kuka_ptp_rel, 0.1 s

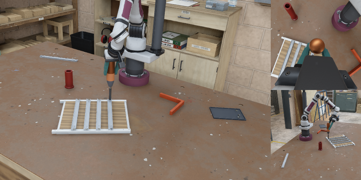R joints -21 28 105 -41 88 132, 289 46 161, -32 -38 -87, -77 64 0, 37. Camera 1260 739 690, -77 -44 -46, -52 85 6

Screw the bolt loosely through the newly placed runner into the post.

PTP_REL {A1 -0.01, A2 -0.05, A3 -0.11, A4 -0.06, A5 0.20, A6 -0.11}
GRIP(0.1)
